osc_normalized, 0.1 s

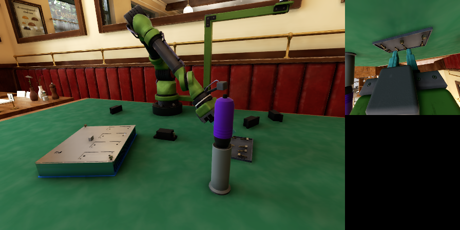R 299 365 49, 9 67 -74, -99 13 0, 24. Camera 831 410 283, -86 -40 -31, -40 91 -4

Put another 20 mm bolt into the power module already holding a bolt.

[-0.004, 0.001, -0.023, 0.000, 0.000, -0.007, 0.60]
